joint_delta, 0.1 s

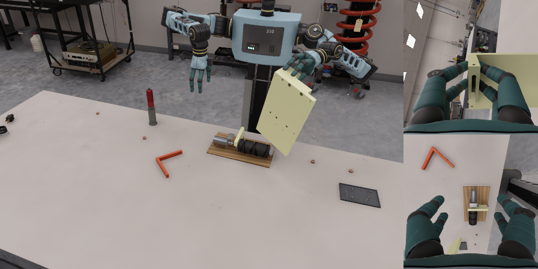R joints 113 44 -103 97 107 -91 -129, 485 -189 340, -1 1 -100, -100 0 1, 92, tips 18 -54 131, 19 54 131, -19 54 131, -19 -53 131. L joints 46 59 -27 117 66 -38 27, 596 177 494, 82 -56 -14, -26 -14 -96, 4, tips 19 13 129, 19 -8 128, -19 -8 127, -19 13 129. Torso joints 739. Base. Camera 1594 228 929, -76 -28 -59, -35 94 0

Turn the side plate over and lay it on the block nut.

R502498501505501500506501t500500500i500500500m500500500r500500500 L494509507504506506500496t500483492i500519489m500523486r500471482 B500500500
